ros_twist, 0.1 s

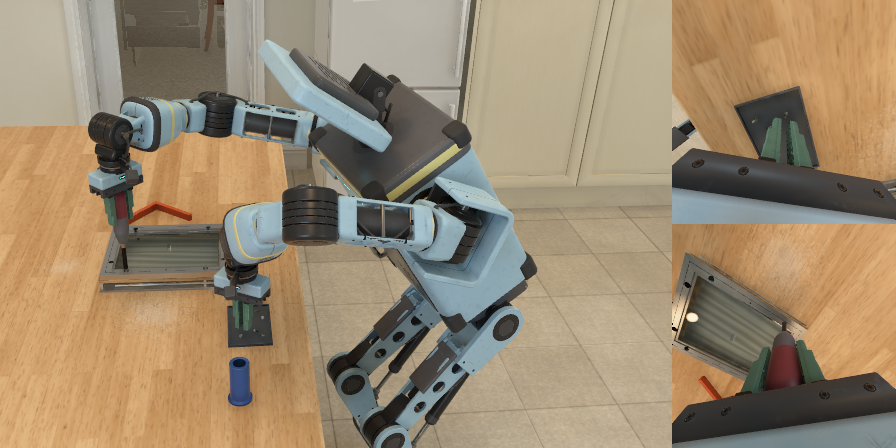R 647 -226 192, 0 0 -100, 86 50 0, 35. L 441 44 34, 0 0 -100, 71 -70 0, 9. Base. Camera 808 1388 1043, -35 -81 -48, -93 38 4

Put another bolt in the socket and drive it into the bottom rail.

right_twist: {linear: {x: 0.001, y: 0.000, z: -0.011}, angular: {x: 0.00, y: 0.00, z: 0.00}}
right_gripper: {position: 0.025}
left_twist: {linear: {x: 0.000, y: 0.000, z: 0.000}, angular: {x: 0.00, y: 0.00, z: 0.00}}
left_gripper: {position: 0.010}
cmd_vel: {linear: {x: 0.000, y: 0.000}, angular: {z: 0.00}}
